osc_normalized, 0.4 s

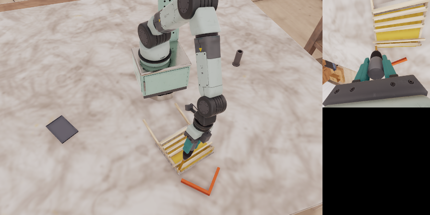R 502 -35 193, 8 -27 -96, -34 90 -28, 36. Camera 901 -280 1010, -59 19 -78, 30 95 0

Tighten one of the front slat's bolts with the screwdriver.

[-0.023, 0.082, -0.030, -0.143, -0.049, 0.001, 1.00]
